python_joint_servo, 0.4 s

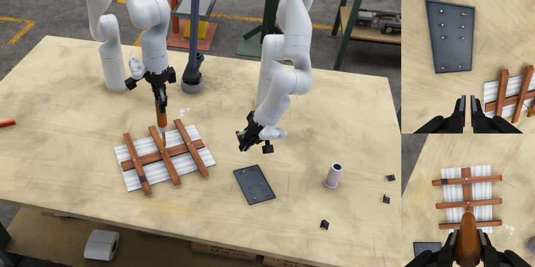R joints 35 26 -11 84 5 70 -106, 414 -5 252, 1 1 -100, -86 -50 -1, 30. L joints -12 26 -4 119 -25 43 -3, 408 279 116, -4 -33 -94, 51 -82 26, 8. Camera 1254 307 1014, -69 -15 -71, -21 98 0
right.servo_j([0.607, 0.455, -0.198, 1.464, 0.086, 1.219, -1.856])
right.gripper.move(0.030)
left.servo_j([-0.204, 0.458, -0.078, 2.072, -0.440, 0.756, -0.054])
left.gripper.move(0.008)

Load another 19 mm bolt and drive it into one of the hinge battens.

right.servo_j([0.606, 0.453, -0.199, 1.463, 0.085, 1.220, -1.855])
right.gripper.move(0.000)
left.servo_j([0.210, 0.468, 0.352, 2.083, -0.581, 0.757, -0.408])
left.gripper.move(0.009)
